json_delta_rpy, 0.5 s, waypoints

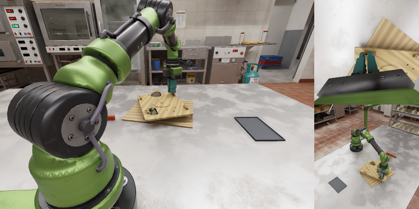R 532 -218 60, 0 0 -100, -89 -45 0, 11. Camera -174 -122 314, 90 -2 -43, -3 -100 -1

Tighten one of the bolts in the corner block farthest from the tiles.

{"arm": {"position": {"x": 0.0, "y": -0.3, "z": 0.0}, "grip": 0.04}}
